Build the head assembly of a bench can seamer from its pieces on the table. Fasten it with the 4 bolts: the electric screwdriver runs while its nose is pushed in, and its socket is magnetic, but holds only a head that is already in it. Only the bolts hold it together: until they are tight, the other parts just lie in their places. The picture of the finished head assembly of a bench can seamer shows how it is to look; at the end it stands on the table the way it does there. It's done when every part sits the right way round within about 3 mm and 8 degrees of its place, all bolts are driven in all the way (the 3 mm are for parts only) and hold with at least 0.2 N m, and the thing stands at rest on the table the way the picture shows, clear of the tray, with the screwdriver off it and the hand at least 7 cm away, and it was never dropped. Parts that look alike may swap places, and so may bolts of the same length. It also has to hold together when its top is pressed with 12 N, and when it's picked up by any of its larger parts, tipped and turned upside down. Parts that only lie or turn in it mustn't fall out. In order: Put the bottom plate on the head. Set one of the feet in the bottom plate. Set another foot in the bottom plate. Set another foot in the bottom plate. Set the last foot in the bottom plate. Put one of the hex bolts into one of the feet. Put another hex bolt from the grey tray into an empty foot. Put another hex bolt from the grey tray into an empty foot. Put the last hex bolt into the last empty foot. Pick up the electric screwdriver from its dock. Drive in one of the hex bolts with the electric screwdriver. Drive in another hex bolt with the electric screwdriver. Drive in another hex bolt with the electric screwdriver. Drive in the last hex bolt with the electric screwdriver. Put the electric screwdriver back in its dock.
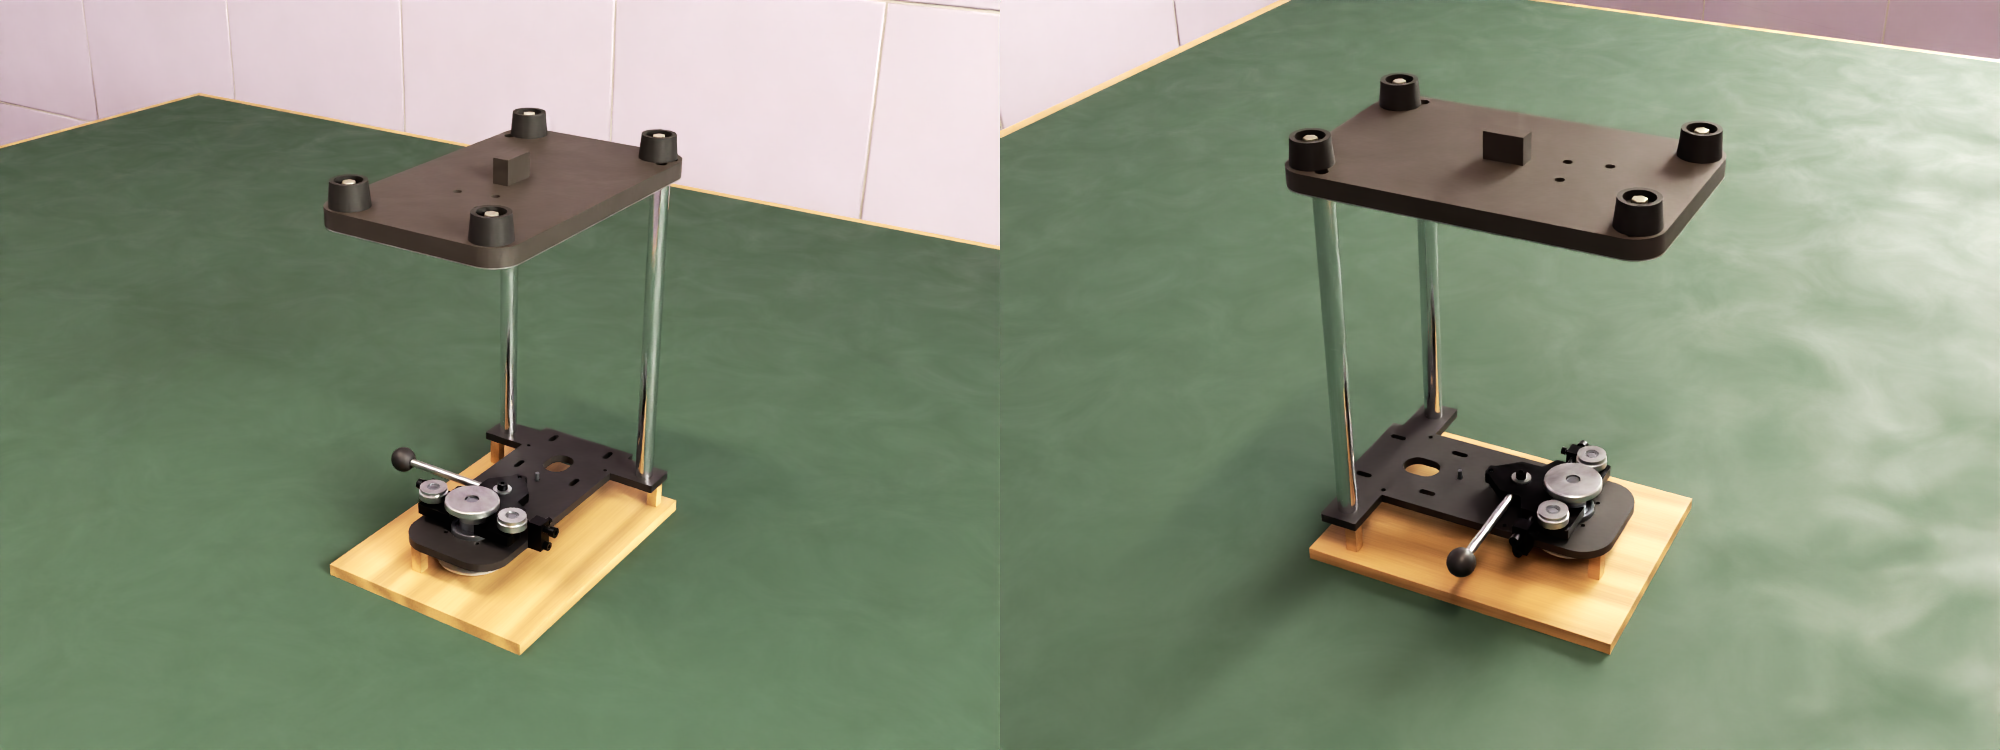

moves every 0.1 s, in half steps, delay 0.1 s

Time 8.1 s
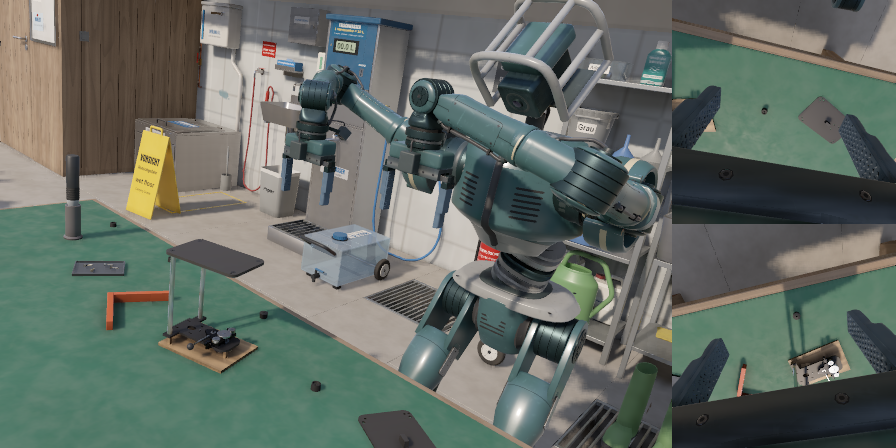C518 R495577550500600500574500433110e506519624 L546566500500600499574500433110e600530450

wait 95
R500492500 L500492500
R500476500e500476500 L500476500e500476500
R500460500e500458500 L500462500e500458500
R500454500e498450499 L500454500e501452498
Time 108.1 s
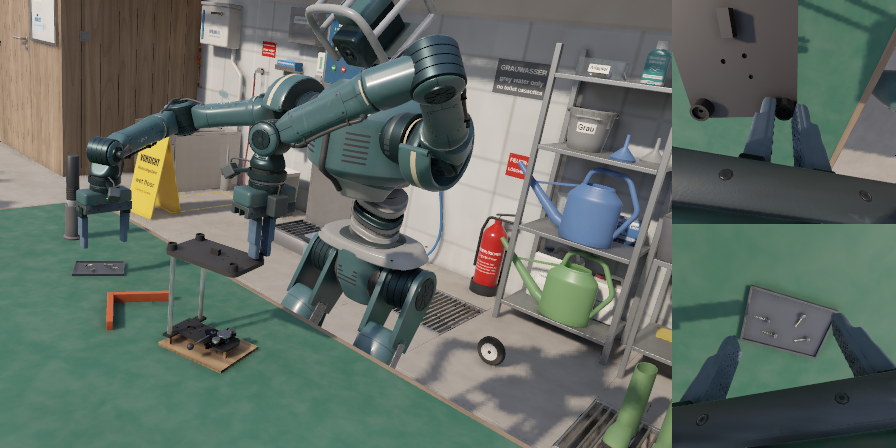C518 R382624562500600500433500426084e406555632 L479592494500600499568500573017e540499471

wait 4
L499504502501500498514
L499504502501500498513
hold
L498502499
R500500500
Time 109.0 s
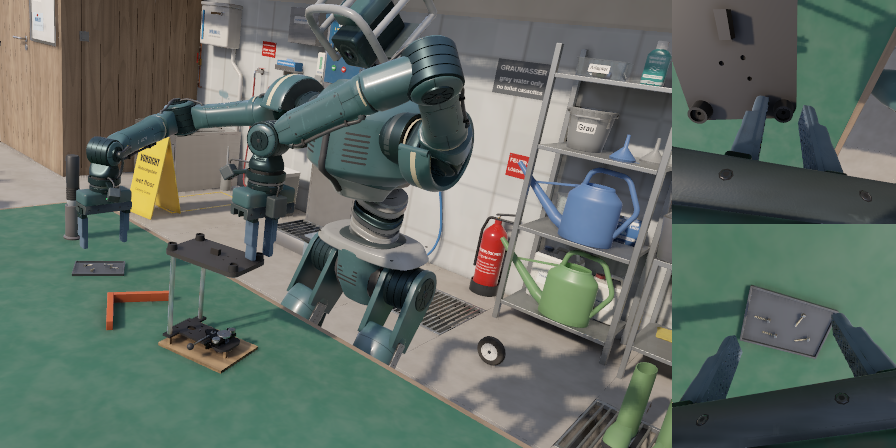C518 R382624562500600500433500426084e406555632 L479592495501600500568500573030e540500471

L500500500
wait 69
R500500500500500500460 L500498500
R498504499500504500460 L500490500499496502500
R496508501501510503460 L500478500499490502500
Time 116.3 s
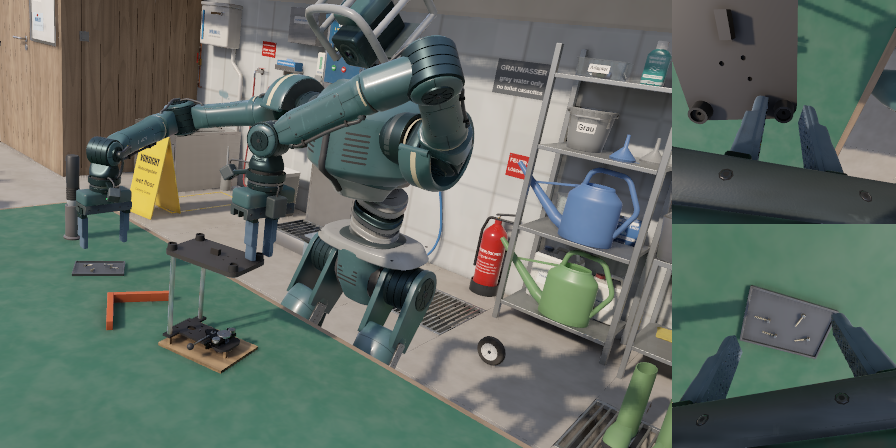C518 R382624562500600500433500426083e406555632 L479592494501600500568500573030e540500471

R495512503503518503460 L499466504500480500500
R492516504503526503460 L496460507500470500486e505472516
R486524506505536504460 L489462515500458500500
R483530507507546504463 L482472524500448500500
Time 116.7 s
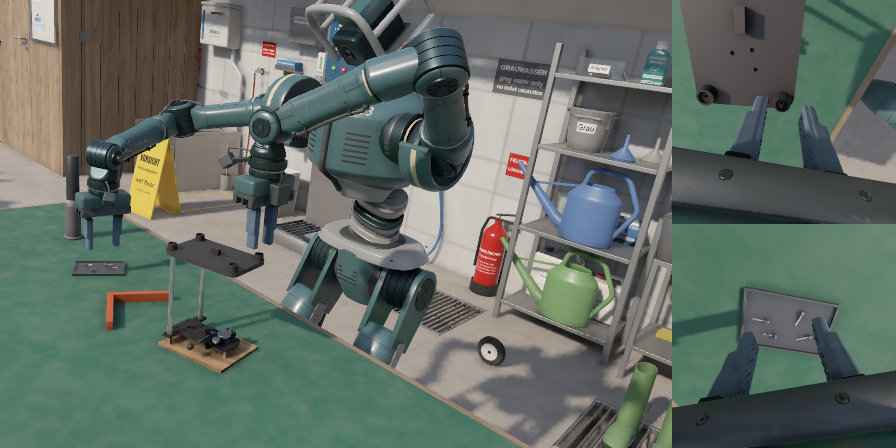C518 R381626563498600502424500435047e406556631 L478585495500600499557500582028e542496473

R483532507509550505500 L476480528500442500500
R483530507509548505500 L474482529500440500500
R487526506508540502500 L475486532500440500500e471474537
R490522505506532502500 L476488534500440500500
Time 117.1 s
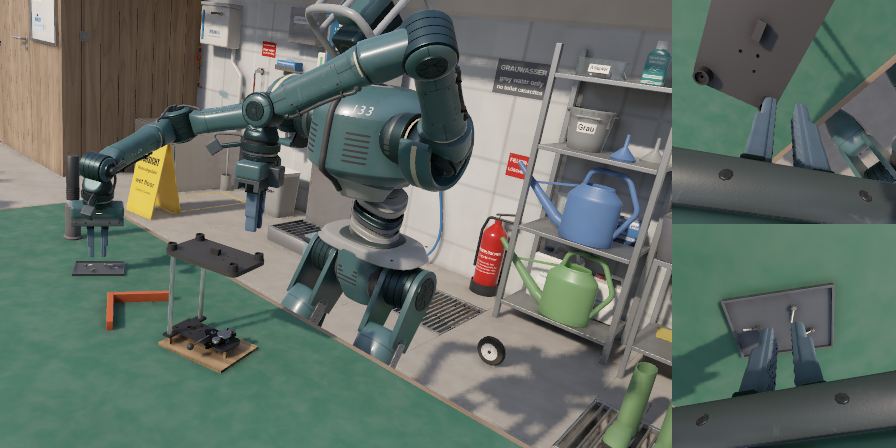C518 R377633564497600509406500466011e406559627 L474580501500600499518501598016e537490479

R492516504504526501500 L476490534500440500500
R495512503504518501500 L476492534502442501500
R496508501504512501500 L474494534502442501500
R497506501502510501500 L474492534500440500500e470480547
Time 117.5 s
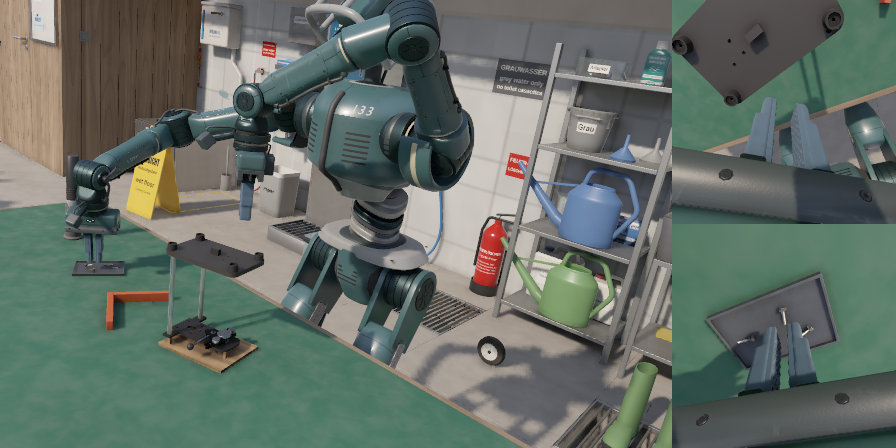C518 R376637565498599513401500485009e406561624 L468578508500600500474500596016e531486487

L473492533500440500500
L474494534500442500500
R500500500 L476494534500442500500
L476492534500440500500
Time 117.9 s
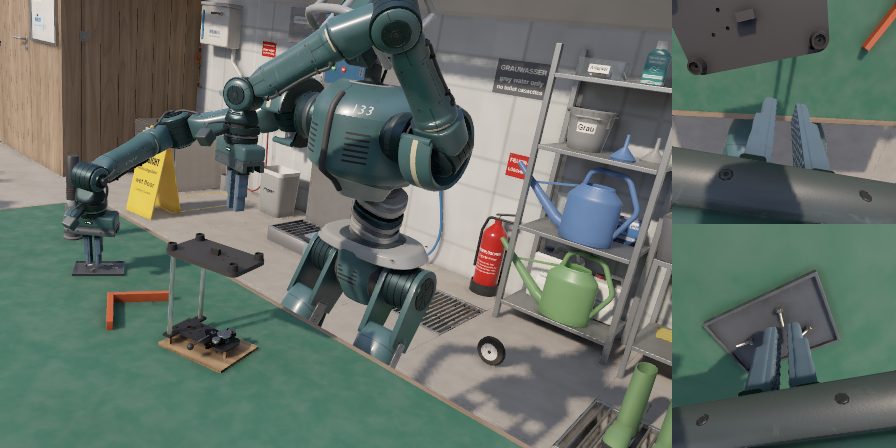C518 R375638565499599514401500490009e406561623 L463577515500600500435500576016e524482497

L474492534500440500500
L473494533500442500500
L473494531500442500500e479508519
L475494532500440500500e480518498
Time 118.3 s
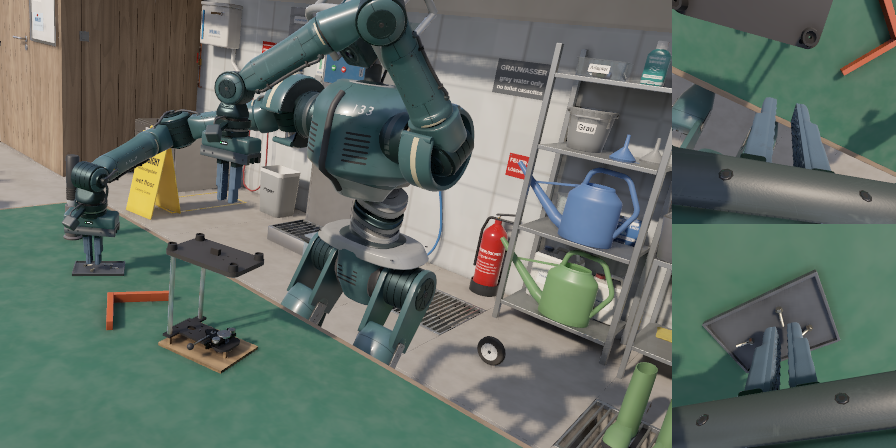C518 R375638565499599514401500490009e406561623 L457575522500600500408501540016e519480507

L475496532500440500500e479522493
L474496534499442502500e480516504
L476496536499442502500e479516506
L478496535500442500500e478518503
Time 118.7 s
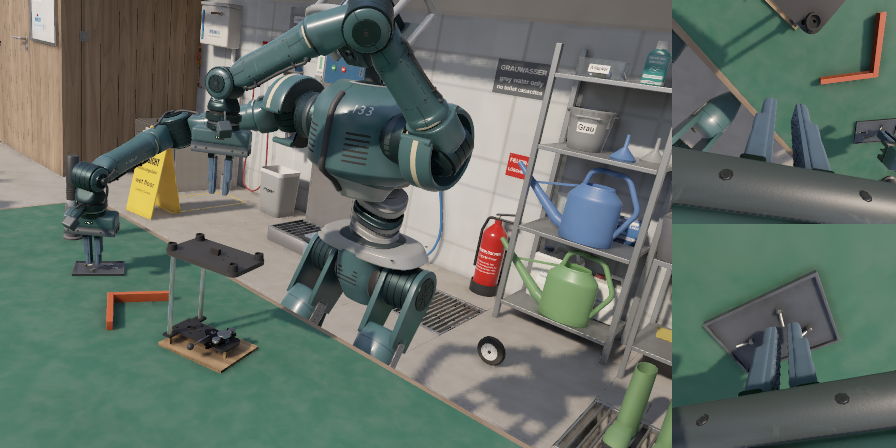C518 R375638565499599514401500489009e406562623 L452574529500600499400500496016e514484507

L480498529502448501500
L483500522500456500500
L488500517500466500500
L493502510500476500500
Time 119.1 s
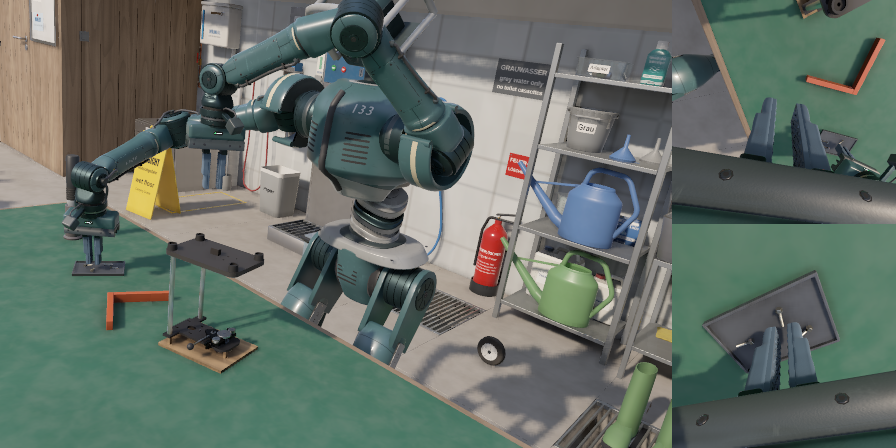C518 R375638565499599514401500489009e406561623 L448573535500600499409500459016e510486511

L494508504500484500500
L499514502500492500500
hold
L500504500
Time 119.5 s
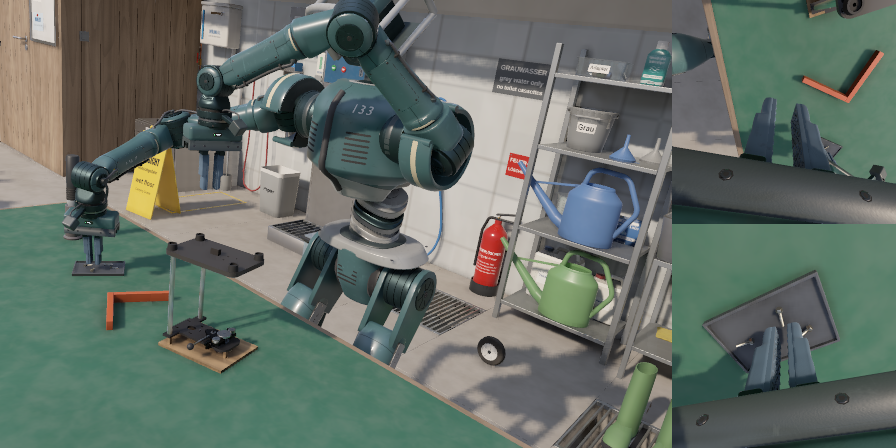C518 R375638565499599514401500489009e406561623 L447575537500600499415500447016e509487513

hold
hold
L500500500500498500500
hold
hold
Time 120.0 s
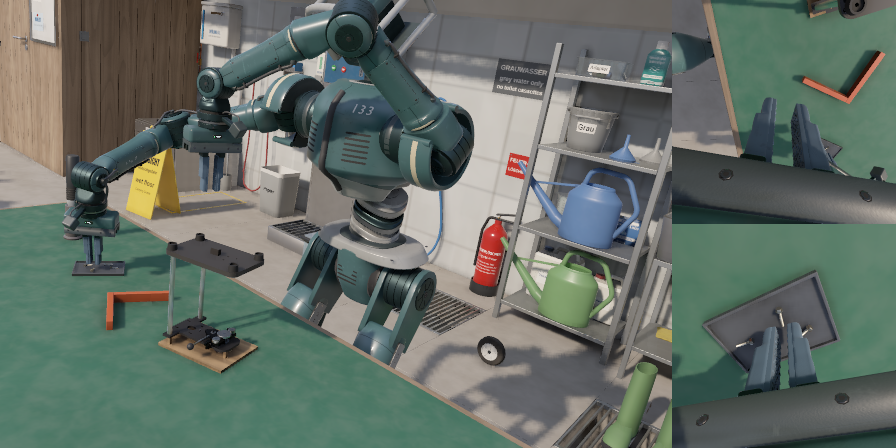C518 R375638565499599514401500489009e406561623 L447576537500600499416500446016e509487513

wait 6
R501504498500502500500
R501508496500504500500
R501512498
R500514500500502500500
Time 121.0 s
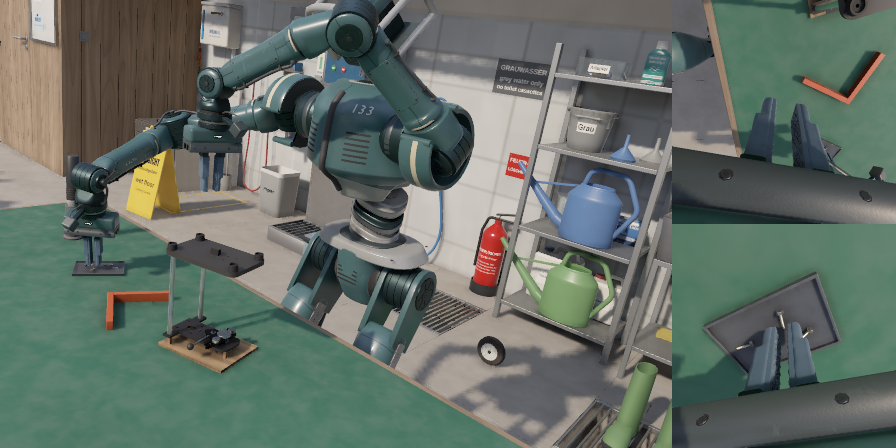C518 R375638565499599514400500491009e406562623 L447576537500600499416500446016e509487514

R500512500
R500510500
R500508500
R500506500
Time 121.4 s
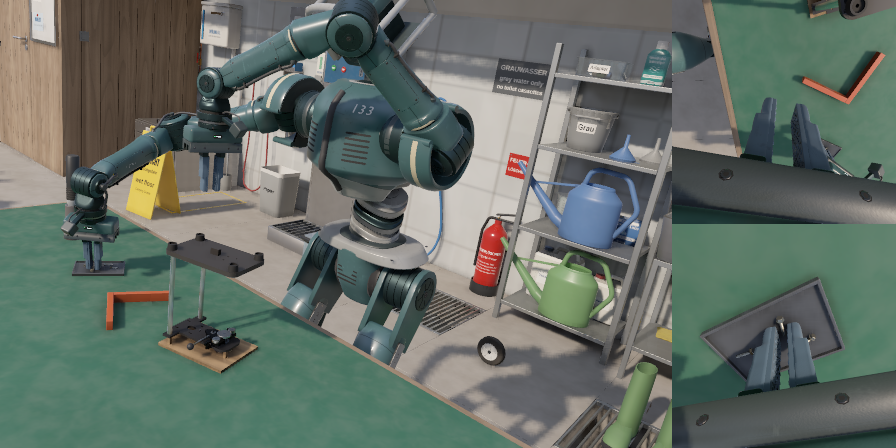C518 R375641565499599514400500492009e406563622 L447576537500600499416500446016e509487514

hold
R498504499
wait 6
R498504499500500500497
hold
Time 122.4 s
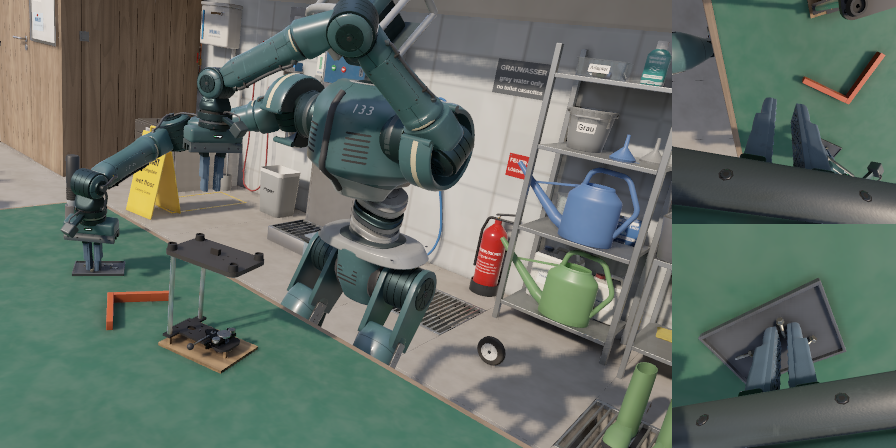C518 R375641565499599514400500492009e407563622 L447576537500600499416500446016e509487514

hold
hold
hold
hold
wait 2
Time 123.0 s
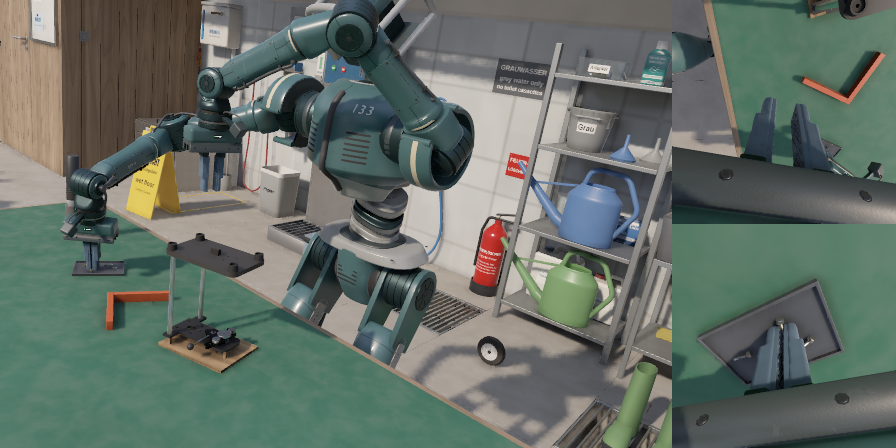C518 R375641565499599514400500492003e406563621 L447576537500600499416500446016e509487514

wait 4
R503488499498500499500
R503468497494498500500
R516444488479494500500
R540432479463490497500
R561432473452486493500
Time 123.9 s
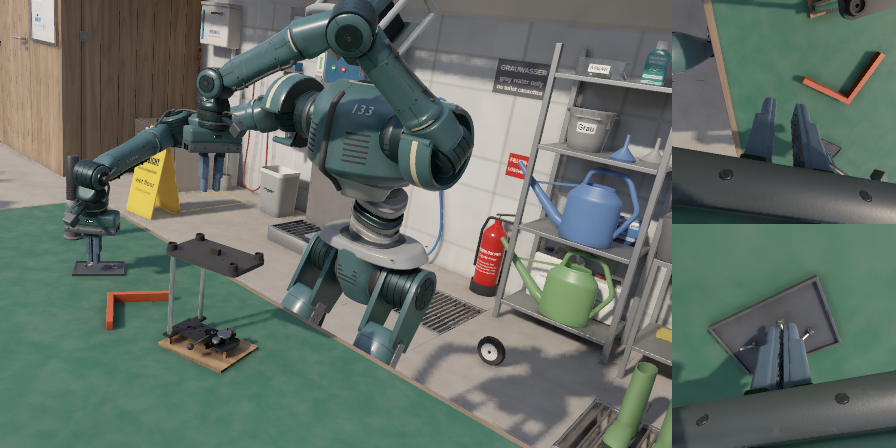C518 R377635563499600507401499490003e406560626 L446576537500600499416500446016e509487514

R574440467446484491500
R581448465445484489500
R583450464443484488500
R583450464444484486500
